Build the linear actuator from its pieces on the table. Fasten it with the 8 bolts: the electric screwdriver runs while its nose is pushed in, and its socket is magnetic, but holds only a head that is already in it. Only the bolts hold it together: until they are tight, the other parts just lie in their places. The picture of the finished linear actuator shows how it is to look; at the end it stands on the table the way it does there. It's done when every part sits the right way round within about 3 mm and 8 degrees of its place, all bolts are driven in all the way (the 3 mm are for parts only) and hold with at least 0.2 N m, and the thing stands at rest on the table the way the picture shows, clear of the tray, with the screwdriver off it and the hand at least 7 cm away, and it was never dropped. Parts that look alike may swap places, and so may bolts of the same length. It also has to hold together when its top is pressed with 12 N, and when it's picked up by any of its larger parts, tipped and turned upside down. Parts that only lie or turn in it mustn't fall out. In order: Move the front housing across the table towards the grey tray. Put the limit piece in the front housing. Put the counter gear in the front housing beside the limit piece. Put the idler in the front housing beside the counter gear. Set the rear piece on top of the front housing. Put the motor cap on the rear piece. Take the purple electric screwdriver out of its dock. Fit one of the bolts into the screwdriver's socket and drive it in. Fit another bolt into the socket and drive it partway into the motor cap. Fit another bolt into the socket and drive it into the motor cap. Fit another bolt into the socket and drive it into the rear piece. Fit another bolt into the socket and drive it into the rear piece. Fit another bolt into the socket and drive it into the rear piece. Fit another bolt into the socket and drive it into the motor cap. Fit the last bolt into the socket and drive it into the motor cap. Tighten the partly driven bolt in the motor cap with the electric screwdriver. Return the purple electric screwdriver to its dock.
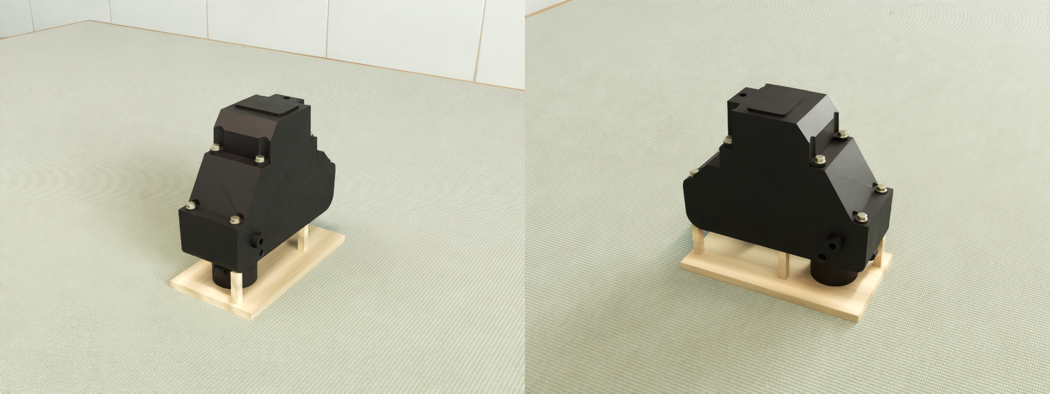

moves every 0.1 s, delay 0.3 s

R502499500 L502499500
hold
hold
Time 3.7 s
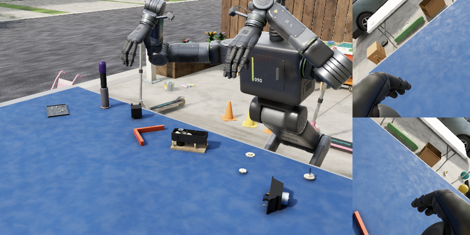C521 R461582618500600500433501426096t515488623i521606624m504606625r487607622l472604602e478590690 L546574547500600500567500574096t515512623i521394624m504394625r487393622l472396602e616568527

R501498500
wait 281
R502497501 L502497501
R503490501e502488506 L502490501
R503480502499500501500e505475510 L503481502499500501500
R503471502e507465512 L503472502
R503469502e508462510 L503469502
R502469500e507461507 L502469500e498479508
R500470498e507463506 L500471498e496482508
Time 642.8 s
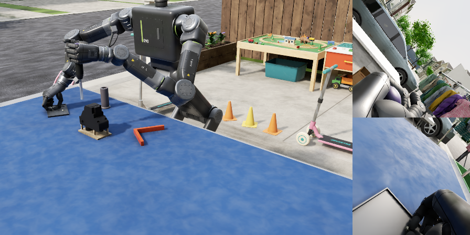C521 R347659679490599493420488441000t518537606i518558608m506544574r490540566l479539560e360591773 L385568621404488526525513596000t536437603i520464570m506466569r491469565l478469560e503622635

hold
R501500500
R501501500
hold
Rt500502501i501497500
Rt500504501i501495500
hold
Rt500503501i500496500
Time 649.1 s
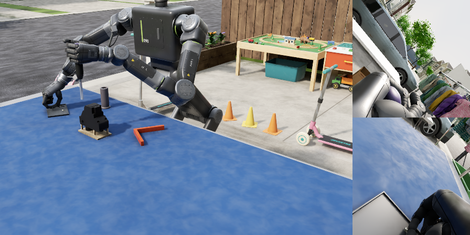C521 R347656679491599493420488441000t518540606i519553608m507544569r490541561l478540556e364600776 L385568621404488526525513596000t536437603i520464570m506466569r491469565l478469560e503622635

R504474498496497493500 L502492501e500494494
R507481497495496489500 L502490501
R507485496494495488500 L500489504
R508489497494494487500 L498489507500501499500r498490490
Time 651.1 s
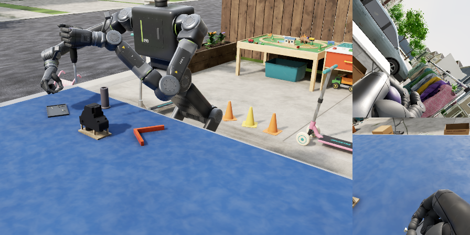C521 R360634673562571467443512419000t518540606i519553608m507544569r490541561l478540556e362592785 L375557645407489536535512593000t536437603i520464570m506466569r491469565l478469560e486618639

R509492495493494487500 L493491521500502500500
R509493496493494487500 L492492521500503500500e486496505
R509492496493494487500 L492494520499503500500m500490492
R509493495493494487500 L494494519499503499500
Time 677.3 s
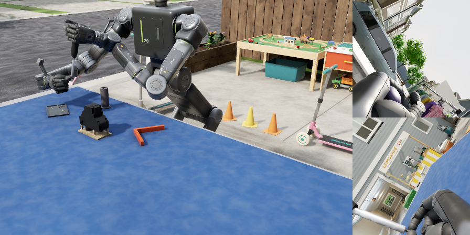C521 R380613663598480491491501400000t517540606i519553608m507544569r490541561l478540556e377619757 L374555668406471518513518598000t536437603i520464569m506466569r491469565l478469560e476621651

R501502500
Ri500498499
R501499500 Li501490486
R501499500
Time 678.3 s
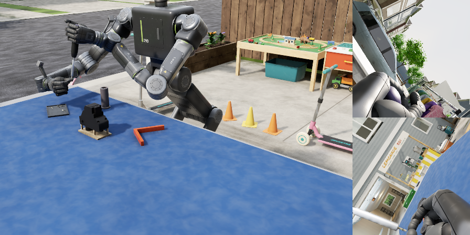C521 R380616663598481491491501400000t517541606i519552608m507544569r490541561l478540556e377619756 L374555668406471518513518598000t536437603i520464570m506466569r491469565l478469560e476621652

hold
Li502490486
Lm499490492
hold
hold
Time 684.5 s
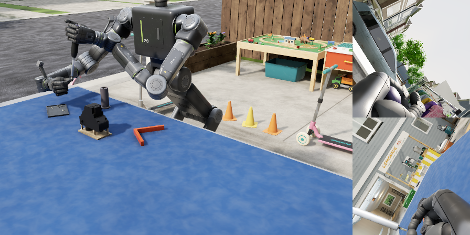C521 R380616663598481491491501400000t517541606i519552608m507544569r490541561l478540556e377619756 L374555668406471518513518598000t536437603i520464569m505466569r491469565l478469560e476621651

Ll501491487
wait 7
Ll500491488
Li502490486
hold
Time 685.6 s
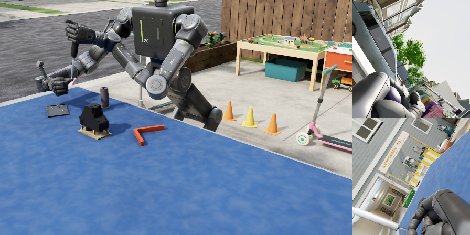C521 R380616663598481491491501400000t517541606i519552608m507544569r490541561l478540556e377619756 L374555668406471518513518598000t536437603i520464569m505466569r491469565l478469560e476621651

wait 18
R500499501
R497501501t500499500i500500499m500500502r500500502l501500501 L502495500
R495502501501501501500t500497500i499503499r500499503l500500502 L502492499
R499504499502505505500t500496501i499505500r500499503 L504490494500499499500e498494493
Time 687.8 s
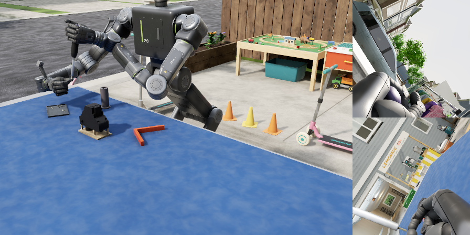C521 R380616663598481491491501400000t517541606i519552608m507544569r490541561l478540556e377619756 L374555668406471518513518598000t536437603i520464570m505466569r491469565l478469560e476621651

R506505499504509509500m499500502l500500502 L508492488
R515504498505513513500m499500502r500500502l500499502 L512498480500499498500
R522502497506514514500i500501500m500500502 L515504472500498497500e519500482
R525500496506515514500m500500502 L517508466500498496500
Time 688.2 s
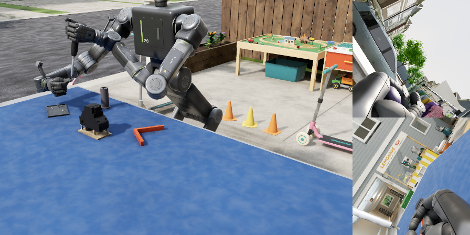C521 R378617663598483489489502401000t517539606i519555607m507544571r490540564l478540557e377619757 L375553667406471518513518598000t536437603i520464570m505466569r491469565l478469560e475620651

R525500496506515514500 L517508463500498496500e526498478
R524500496506515514500 L518508461501498496500e528498478
R524500496506515514500 L519507462501497497500e529496478
R523500496506514513500 L519507464500497497500
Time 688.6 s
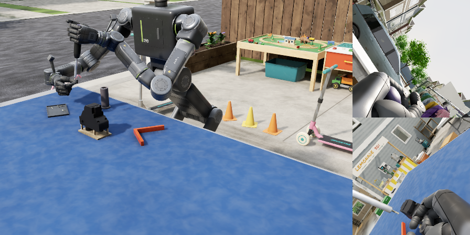C521 R385620661595502470470506405000t517537607i518557608m506544573r490540566l478539559e377619770 L380555657405474515511517598000t536437603i520464570m505466569r491469565l478469560e482620644

R522500496505513512500e476465511 L517506466500498497500
R519500497504511510500e479469505 L514505471500498497500
R517499498503508508500 L511504476500499497500
R515499498502507507500 L509504481500499497500
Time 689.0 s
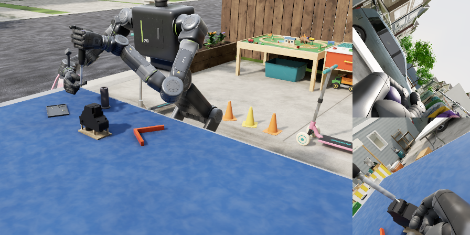C521 R394621659585523453451506413000t517537607i519558608m506544574r490540566l478539559e373613780 L386558641403478512509516598000t536437603i520464569m505466569r491469565l478469560e494619636

R514500498503507507500 L510503480e515496490
R517501497504510509500 L512504475500498497500
R521501495505513512500 L515506468501498497500e524491487
R524501494505515514500e544547482 L518506463501497496500r500489491
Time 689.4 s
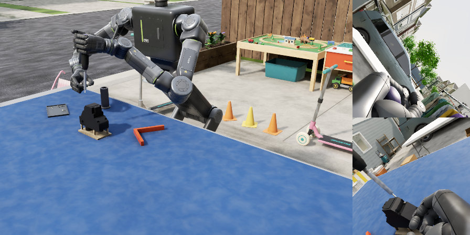C521 R400622657576535445440503420000t517537607i519558608m506544574r490540566l478539559e369607781 L390561631402482510508515599000t536437603i520464569m505466569r491469565l478469560e502617632

R525500494506516515500 L519508461500497496500
R525501495506516515500 L518509464500498496500e528490490
R525501495506516515500 L516511467500498496500
R525502495506515514500 L512514476r499489490e517505504
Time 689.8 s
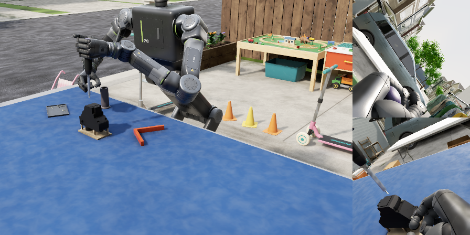C521 R408623655560548437428498430000t517537607i519558608m506544574r490540566l478539559e382622777 L395564618401485507505514599000t536437603i520464569m505466569r491469565l478469560e510615627

R526502495506515514500 L508519484500499498500
R527502494507515514500e537515462 L504521493
R527503494507515515500e531509461 L501518498500499499500r498489490
R526503494506514515500 L499518501
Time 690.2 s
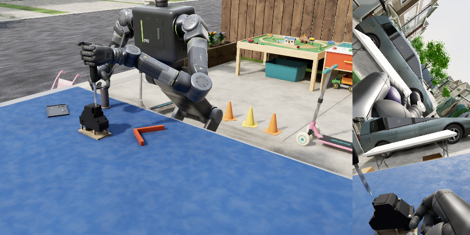C521 R416624653535563431416488447000t517537607i519558608m506544574r490540566l478539559e398635766 L402569605401489505503514599000t536437603i520464570m506465569r492469565l478469560e520613625

R525502494506513514500 L499518502
R520501496505511510500 L500514501e500513513
R515500497503508507500 L501509501
R507500499502504504500
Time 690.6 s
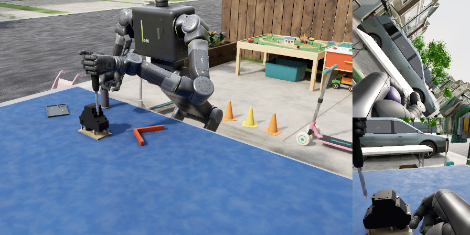C521 R425626650507573432410475463000t517537607i519558608m506544574r490540566l478539559e412640751 L402577603401489504503513599000t536437603i520464569m505465569r491469565l478469560e522618630

R502500500 Ll501491489
hold
R500500501500500500500
hold
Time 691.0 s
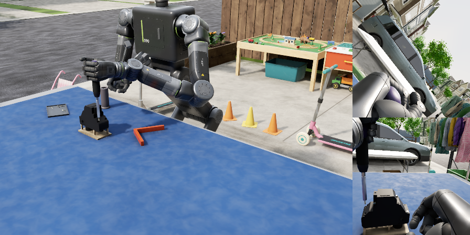C521 R431626648492576436410467472000t517537607i519558608m506544574r490540566l478539559e421640743 L403582603401489504503514599000t536437603i520464569m505465569r491469565l478469560e522622634

R500499501
Ll500491488
hold
L499499502
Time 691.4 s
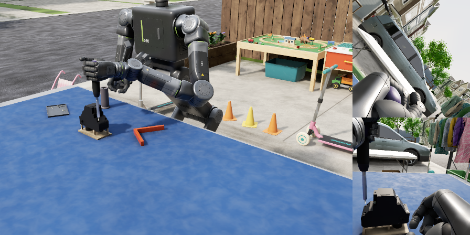C521 R431627648491577437410467472000t517537607i519558608m506544574r490540566l478539559e422640743 L403582603401489504503513599000t536437603i520464570m505465569r491469565l478468560e522622634

Li501490485
hold
hold
hold
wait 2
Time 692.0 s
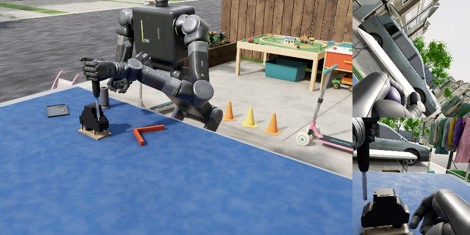C521 R431627648491577437410467472000t517537607i519558608m506544574r490540566l478539559e421640743 L403582603401489504503513599000t536437603i520464569m505465569r491469565l478469560e522622634

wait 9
Lr499490490
Ll500492488
hold
hold
hold
Li502490486
hold
hold
hold
hold
hold
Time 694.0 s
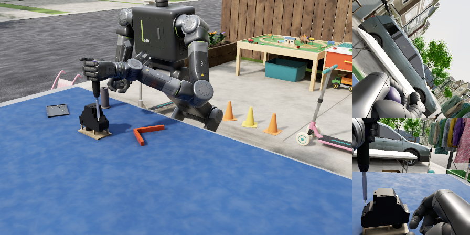C521 R431627648491577437410467472000t517537607i519558608m506544574r490540566l478539559e421640743 L403582603401489504503513599000t536437603i520464569m505465569r491469565l478469560e522622634

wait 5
L499500501
L499501501l501491488
L499502501
L500502502r500489490
L500501502
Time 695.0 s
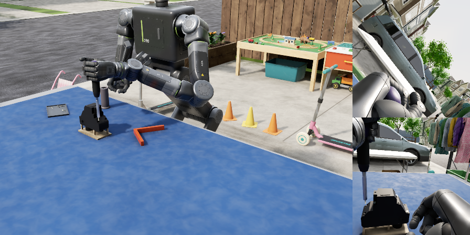C521 R431627648491577437410467472000t517537607i519558608m506544574r490540566l478539559e421640743 L403582603401489504503513599000t536437603i520464569m505465569r491469565l478469560e522622634

hold
L499498501
hold
Lr499490490
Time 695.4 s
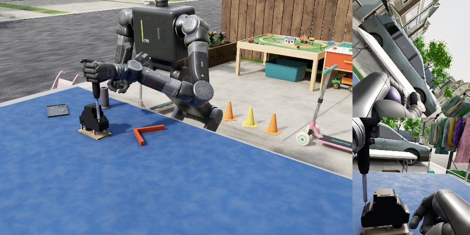C521 R431627648491577437410467472000t517537607i519558608m506544574r490540566l478539559e421640743 L403584603401490504503513599000t536437603i520464569m505465569r492469565l478469560e522623635

hold
hold
Lr498490490
hold
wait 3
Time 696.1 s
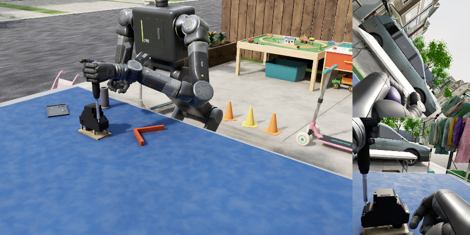C521 R431627648491577437410467472000t517537607i519558608m506544574r490540566l478539559e421640743 L403584603401489504503513599000t536437603i520464569m505465569r491469565l478469560e522623635

Ll500492488
hold
hold
hold
hold
hold
Lr499489490
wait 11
Ll501491488
hold
hold
hold
hold
hold
hold
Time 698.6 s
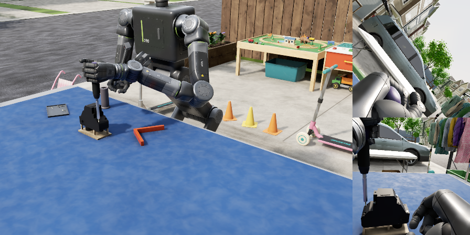C521 R431627648491577437410467472000t517537607i519558608m506544574r490540566l478539559e421640743 L403584603401489504503513599000t536437603i520464569m505465569r491469565l478469560e522623635

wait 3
L500499501
Li501490486
L500500501
Ll500491488
L500500502
hold
L500500502
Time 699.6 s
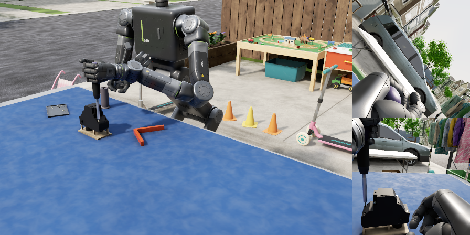C521 R431627648491577437410467472000t517537607i519558608m506544574r490540566l478539559e421640743 L403584603401489504503513599000t536437603i520464569m505465569r491469565l478469560e522623635

hold
L499500501
L499500501
L499501501
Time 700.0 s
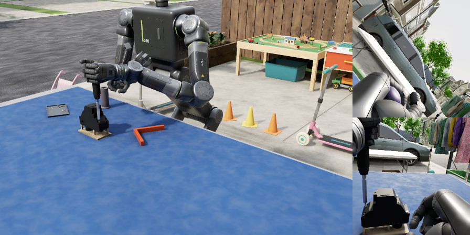C521 R431627648491577437410467472000t517537607i519558608m506544574r490540566l478539559e421640743 L403584603401489504503513599000t536437603i520464569m505465569r491469565l478469560e522624636

L500498501r500489490
hold
hold
Lr499489490
L499498502
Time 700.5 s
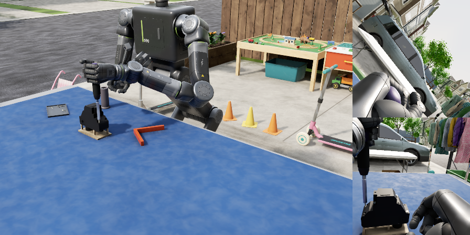C521 R431627648491577437410467472000t517537607i519558608m506544574r490540566l478539559e421640743 L403585603401490504503513599000t536437603i520464569m505465569r491469565l478469560e522624636

hold
hold
hold
hold
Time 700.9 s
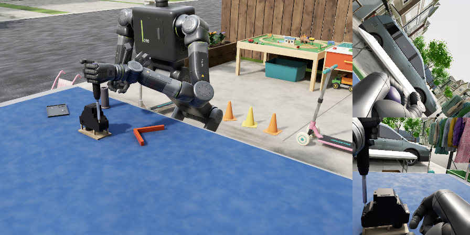C521 R431627648491577437410467472000t517537607i519558608m506544574r490540566l478539559e421640743 L403585603401490504503513599000t536437603i520464569m505465569r491469565l478469560e522624636

L499499501r498489490
L498499501
L498500501
Li502491485
hold
L500499501
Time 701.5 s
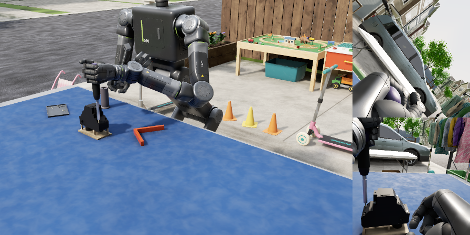C521 R431627648491577437410467472000t517537607i519558608m506544574r490540566l478539559e421640743 L403585603401489504503513599000t536437603i520464569m505465569r491469565l478469560e522624636

hold
L500500502
hold
Ll500492488
L499499502
L499500502
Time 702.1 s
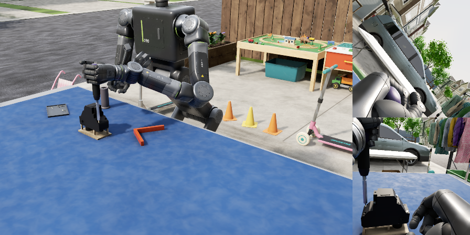C521 R431627648491577437410467472000t517537607i519558608m506544574r490540566l478539559e421640743 L403585603401490504503513599000t536437603i520464569m505465569r491469565l478469560e522624636

hold
L499500501i502490486
hold
L499499500
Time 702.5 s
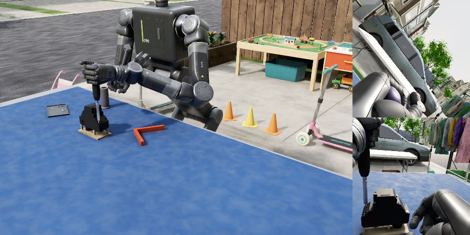C521 R431627648491577437410467472000t517537607i519558608m506544574r490540566l478539559e421640743 L403586603401490504503514599000t536437603i520464569m505466569r491469565l478469560e522625637

L499499500r499489490
hold
hold
hold
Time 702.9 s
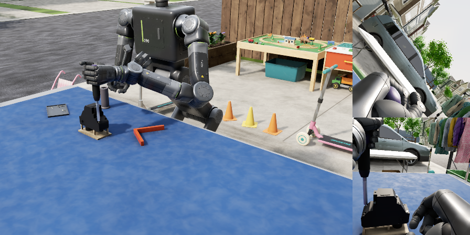C521 R431627648491577437410467472000t517537607i519558608m506544574r490540566l478539559e421640743 L402586603401490504503514599000t536437603i520464569m505465569r491469565l478469560e522625637

hold
Li501490486
hold
Ll501491488
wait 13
Li502490486
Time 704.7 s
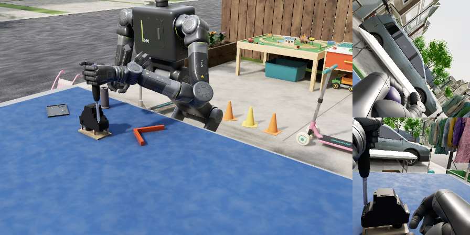C521 R431627648491577437410467472000t517537607i519558608m506544574r490540566l478539559e421640743 L402586603401490504503513599000t536437603i520464569m505465569r491469565l478469560e522625637

hold
hold
hold
Ll500491489
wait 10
L499501502
L499504502
L500506501
L500507501l500492488
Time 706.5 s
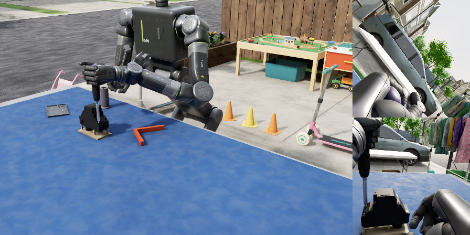C521 R431627648491577437410467472000t517537607i519558608m506544574r490540566l478539559e421640743 L402586603401490504503513599000t536437603i520464569m505465569r491469565l478469560e522625637

L499507500
L499507500
hold
L499506500
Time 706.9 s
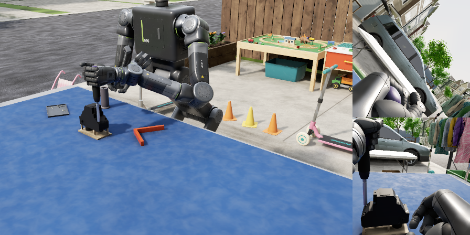C521 R431627649491577436410467472000t517537607i519558608m506544574r490540566l478539559e421640743 L403588603401490504503514599000t536437603i520464569m506465569r491469565l478469560e522626638

L499506499
hold
hold
hold
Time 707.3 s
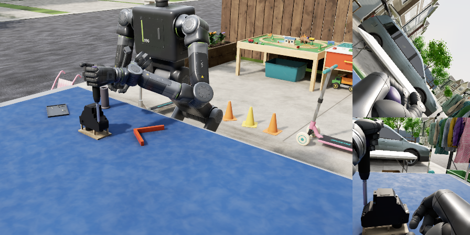C521 R431627649491577436410467472000t517537607i519558608m506544574r490540566l478539559e421640743 L402588603401490504503514599000t536437603i520464569m506465569r491469565l478469560e522626638

hold
L499506500e484526535
L500507500
L500508500i501490486
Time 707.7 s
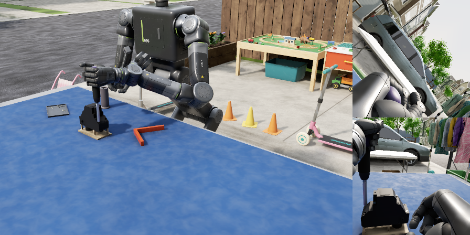C521 R431627649491577436410467472000t517537607i519558608m506544574r490540566l478539559e421640743 L402588603401490504503514599000t536437603i520464569m506465569r491469565l478469560e522626638

hold
hold
hold
hold
